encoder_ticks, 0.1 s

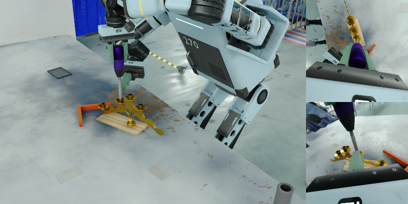R joints 74 31 -67 129 7 -56 49, 487 22 898, 70 63 -34, 67 -74 0, 0. L joints 148 15 -105 87 117 -86 -33, 514 45 1017, 0 2 -100, 99 -17 -1, 36. Torso joints 363. Base. Camera 1000 1012 1442, -48 -73 -48, -84 54 1
2885,2403,1280,3517,2126,1406,2603,0,3732,2221,849,3035,3374,1069,1675,36,363,0,0,2048

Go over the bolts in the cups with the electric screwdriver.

2884,2403,1280,3517,2125,1406,2603,0,3728,2222,848,3040,3368,1074,1675,0,363,0,0,2048
